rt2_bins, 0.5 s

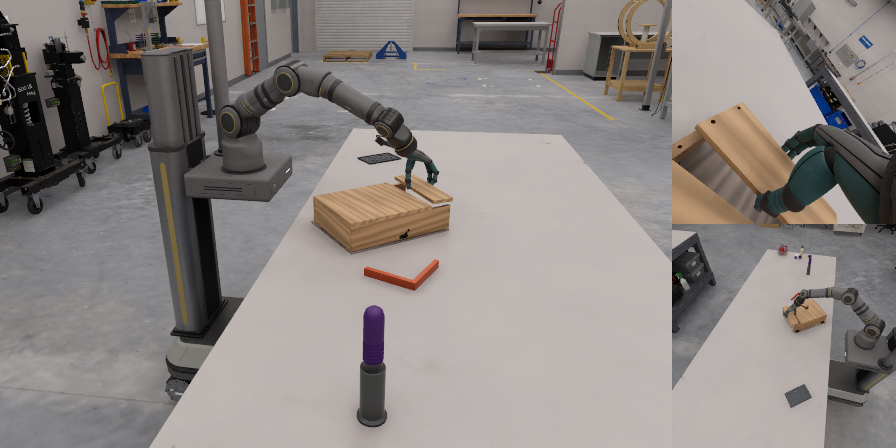R 636 -115 104, 3 -5 -100, 84 54 0, 56, tips 13 5 105, 18 73 105, 4 74 105. Base. Camera 664 -1588 607, -17 90 -40, 98 18 -1

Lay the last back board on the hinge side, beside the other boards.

0 128 128 125 129 127 130 124 129 128 128 128 128 128 128 128 128 128 128 128
